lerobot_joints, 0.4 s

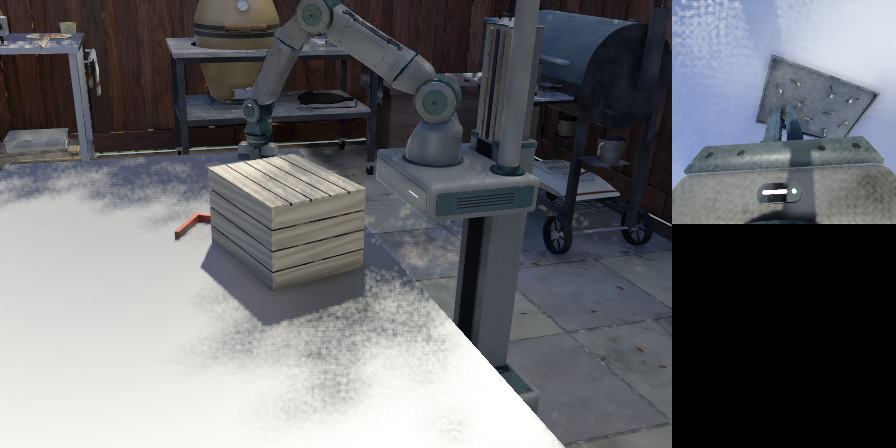R joints 33 52 -10 99 15 30 -117, 462 -343 15, 1 0 -100, -90 44 -1, 6. Torso joints 529. Base. Camera 855 1555 662, -30 -88 -37, -95 31 2
{"j1.pos": 33.2, "j2.pos": 52.4, "j3.pos": -9.7, "j4.pos": 98.5, "j5.pos": 15.2, "j6.pos": 30.4, "j7.pos": -116.6, "grip.pos": 6, "t1.pos": 528.9, "forward.pos": 0.0, "left.pos": 0.0, "turn_left.pos": 0.0}

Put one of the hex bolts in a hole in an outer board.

{"j1.pos": 31.7, "j2.pos": 49.2, "j3.pos": -10.6, "j4.pos": 100.4, "j5.pos": 14.4, "j6.pos": 31.5, "j7.pos": -115.5, "grip.pos": 0, "t1.pos": 528.9, "forward.pos": 0.0, "left.pos": 0.0, "turn_left.pos": 0.0}
